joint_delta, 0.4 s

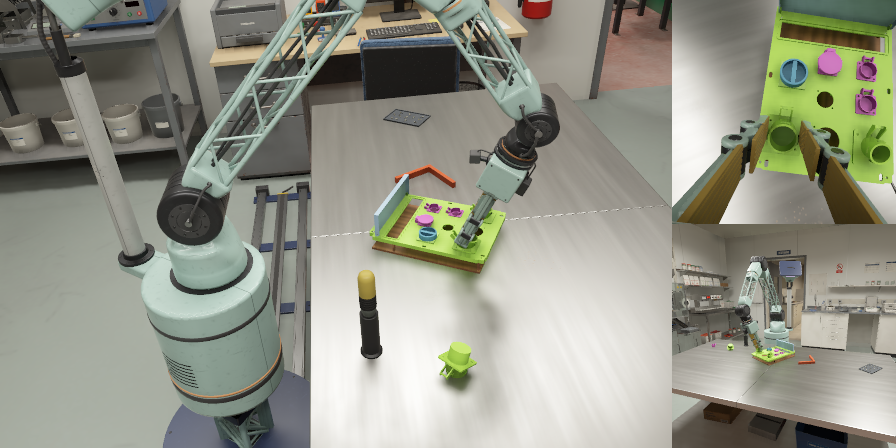R joints 56 37 109 13 55 19, 431 -475 850, -4 38 -92, 99 10 0, 45. Torso joints 6. Base. Camera -683 -900 1708, 66 49 -57, 54 -84 -9

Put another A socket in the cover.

R499505501499494502491 B500500500
